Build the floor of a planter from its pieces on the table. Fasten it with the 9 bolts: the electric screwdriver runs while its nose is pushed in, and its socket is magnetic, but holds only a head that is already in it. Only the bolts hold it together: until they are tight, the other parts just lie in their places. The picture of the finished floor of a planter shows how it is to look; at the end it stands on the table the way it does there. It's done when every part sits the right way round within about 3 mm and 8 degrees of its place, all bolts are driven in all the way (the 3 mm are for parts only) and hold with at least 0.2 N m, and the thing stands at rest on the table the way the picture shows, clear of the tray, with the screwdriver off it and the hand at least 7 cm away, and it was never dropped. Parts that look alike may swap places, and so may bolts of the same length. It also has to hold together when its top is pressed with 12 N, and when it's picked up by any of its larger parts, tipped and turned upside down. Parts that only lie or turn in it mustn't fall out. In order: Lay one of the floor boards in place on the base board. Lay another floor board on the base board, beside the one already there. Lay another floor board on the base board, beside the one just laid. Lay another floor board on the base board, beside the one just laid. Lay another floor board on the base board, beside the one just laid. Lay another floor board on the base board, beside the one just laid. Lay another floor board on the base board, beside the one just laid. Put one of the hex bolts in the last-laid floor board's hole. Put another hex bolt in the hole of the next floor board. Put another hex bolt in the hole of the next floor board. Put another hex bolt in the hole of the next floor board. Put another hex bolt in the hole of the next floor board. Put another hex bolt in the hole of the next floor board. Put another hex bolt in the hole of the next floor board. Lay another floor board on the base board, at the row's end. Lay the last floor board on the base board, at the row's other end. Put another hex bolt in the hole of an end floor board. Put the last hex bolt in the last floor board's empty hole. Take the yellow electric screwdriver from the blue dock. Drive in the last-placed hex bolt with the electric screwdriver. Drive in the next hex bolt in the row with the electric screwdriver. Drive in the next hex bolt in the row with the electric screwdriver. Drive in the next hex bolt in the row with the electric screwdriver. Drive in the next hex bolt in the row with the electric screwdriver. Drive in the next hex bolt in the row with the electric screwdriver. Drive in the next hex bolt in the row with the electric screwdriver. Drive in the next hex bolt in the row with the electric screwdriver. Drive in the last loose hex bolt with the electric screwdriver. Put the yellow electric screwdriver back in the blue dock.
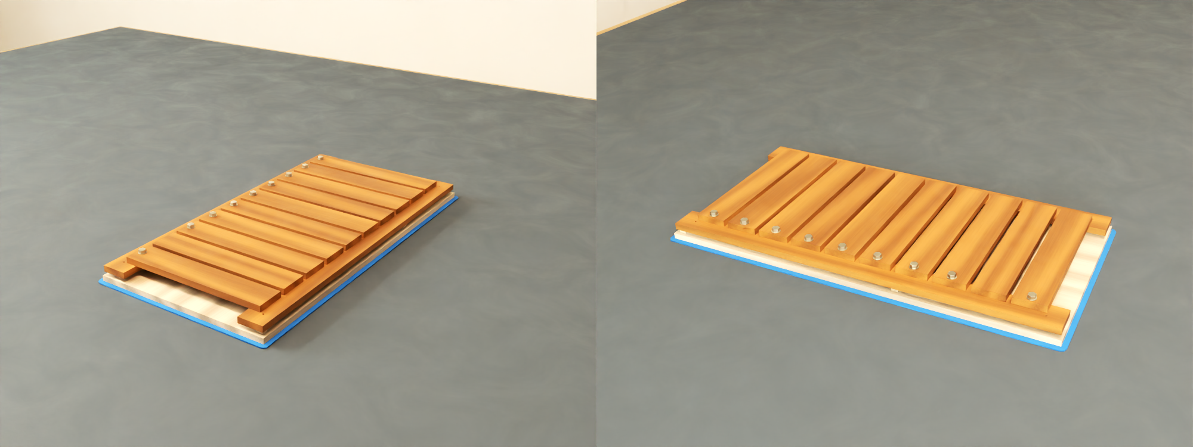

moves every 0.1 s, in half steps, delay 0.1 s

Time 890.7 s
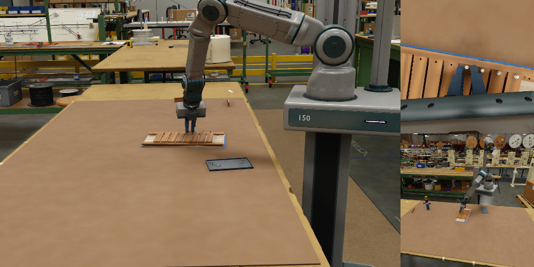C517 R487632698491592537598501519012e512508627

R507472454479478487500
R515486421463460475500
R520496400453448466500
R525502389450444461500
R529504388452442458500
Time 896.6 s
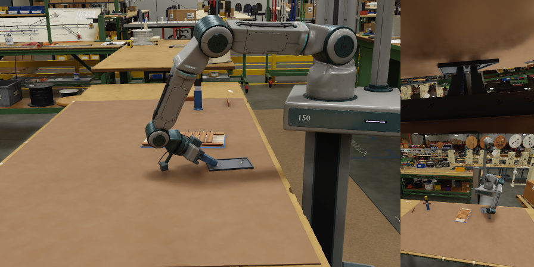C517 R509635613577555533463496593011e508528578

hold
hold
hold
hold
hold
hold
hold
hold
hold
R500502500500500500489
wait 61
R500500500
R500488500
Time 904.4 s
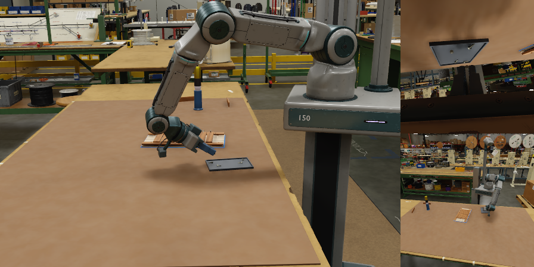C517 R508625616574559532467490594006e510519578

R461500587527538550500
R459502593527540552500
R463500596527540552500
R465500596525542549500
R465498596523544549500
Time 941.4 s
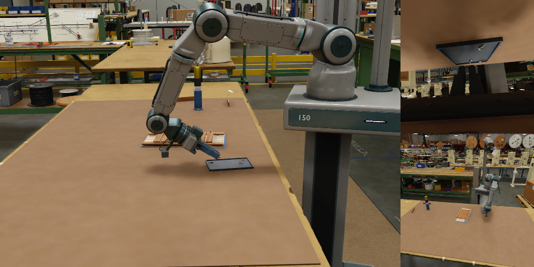C517 R512627613581558510491496599006e507520592

R462490590542520533500
R456502598545524537500
R454500600542524539500
R455500600540526540500
R453500602537528542500
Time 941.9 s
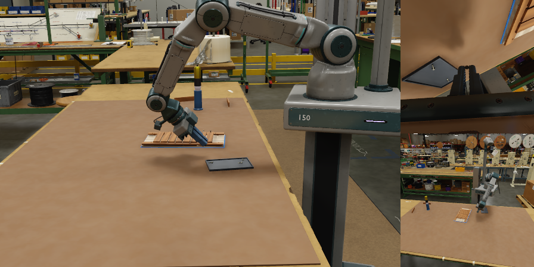C517 R501624637564575519517462591006e508512594

R453500602535530543500
R452498599532532545500
R453498602530534546500
R453498602528534548500
R453498602525536549500
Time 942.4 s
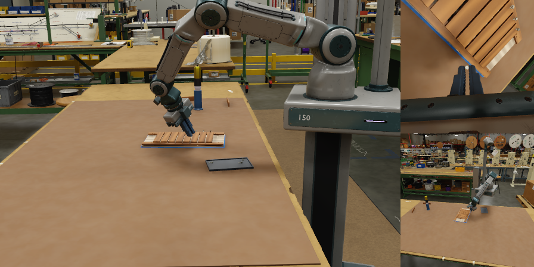C517 R488624663538588528559454566006e508510600

R454498598521538550500
R456498598519538552500
R460496599516538555500
R463496594512538554500
R468502581507534549500
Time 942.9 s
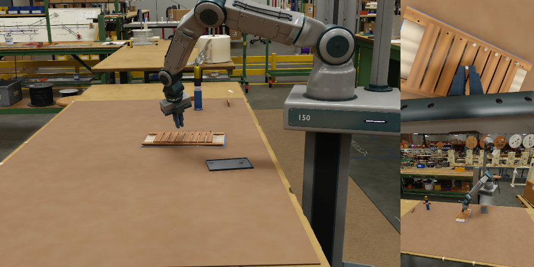C517 R478623687510593536590477537006e509510613

R479522553502522533500
R490536526502510519500
R496532507
R500520500
R501510496
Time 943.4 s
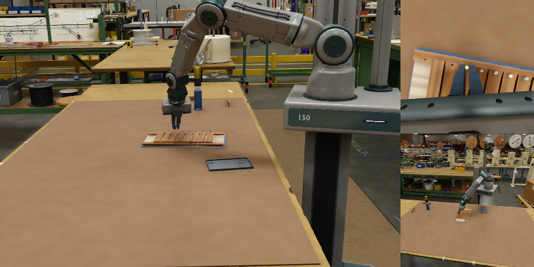C517 R473629700492592539598501519006e510512625

R500506498
hold
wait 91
R500502500
R500504500
R500506498500500498500
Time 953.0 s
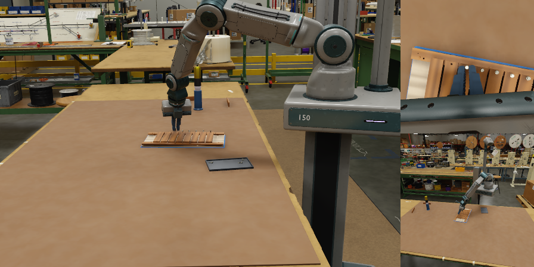C517 R473630699492592539598501519006e510513625

R500504498
R499504498
hold
R500502500
hold
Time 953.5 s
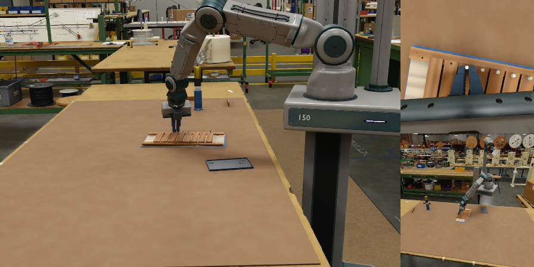C517 R473631699493592539598500519006e510514624

R500502500
hold
R498502501
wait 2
R502500499
hold
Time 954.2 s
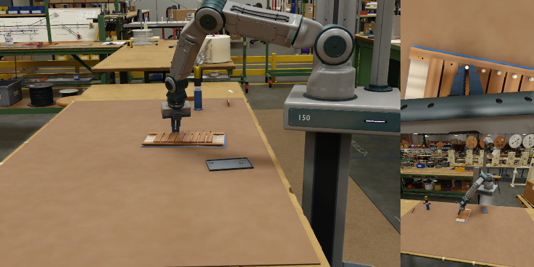C517 R473632699493592539598500519006e510515624

R500502500
hold
R500502500
R500502500
hold
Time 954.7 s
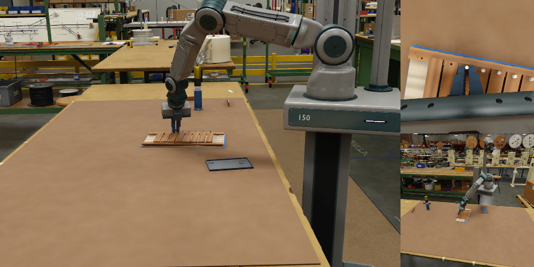C517 R473632699493592539598500519006e510515625

hold
hold
hold
hold
hold
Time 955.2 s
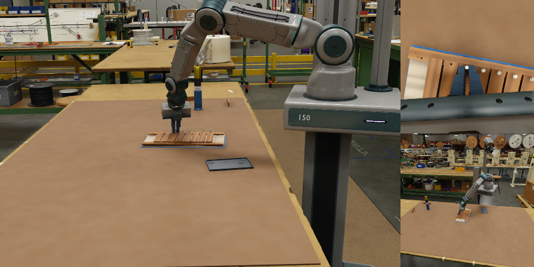C517 R473632699492592539598500519006e510515625

hold
hold
hold
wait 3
R500500500498500500514
R500500500498500500506
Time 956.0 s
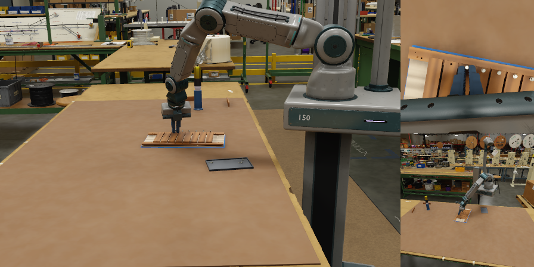C517 R473632699492592539598500519006e510515625

R500500500500500500500
hold
hold
hold
hold
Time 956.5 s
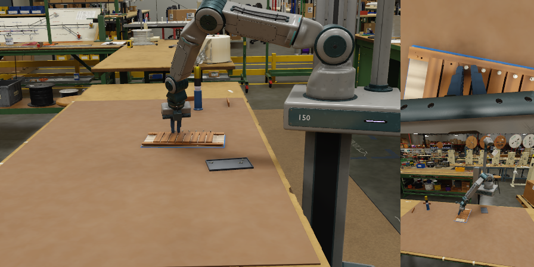C517 R473632699493592538598500519012e510515625

hold
hold
hold
hold
hold
hold
